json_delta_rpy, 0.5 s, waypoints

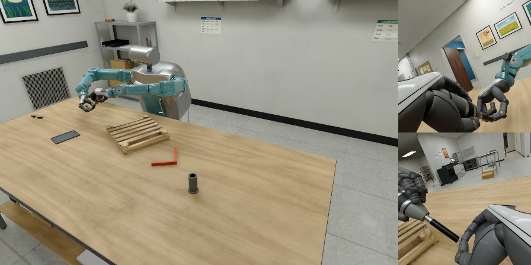R 560 -199 110, -12 84 -54, 99 9 -8, 0, tips 17 40 106, 19 53 108, 6 45 63. L 560 -120 197, -3 -64 -77, -54 66 -53, 25, tips 19 -28 123, 24 -67 125, 6 -68 124. Base. Camera 1487 1180 761, -75 -45 -49, -50 87 -2

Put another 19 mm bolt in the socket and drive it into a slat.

{"right": {"position": {"x": 0.4, "y": -0.3, "z": 0.2}, "rotation": {"roll": 0.0, "pitch": 0.0, "yaw": -0.1}, "thumb": {"thumb_x": 0.6, "thumb_y": 4.2, "thumb_z": -2.2}, "index": {"index_x": 1.1, "index_y": -3.5, "index_z": -2.6}, "middle": {"middle_x": 0.0, "middle_y": -0.3, "middle_z": 0.6}}, "left": {"position": {"x": 1.0, "y": 0.3, "z": 0.6}, "rotation": {"roll": 2.4, "pitch": 16.0, "yaw": 16.4}, "grip": 0.10, "thumb": {"thumb_x": 0.1, "thumb_y": -31.0, "thumb_z": -13.0}, "index": {"index_x": -2.7, "index_y": 15.5, "index_z": -4.4}, "middle": {"middle_x": -0.1, "middle_y": 16.1, "middle_z": -7.9}}}
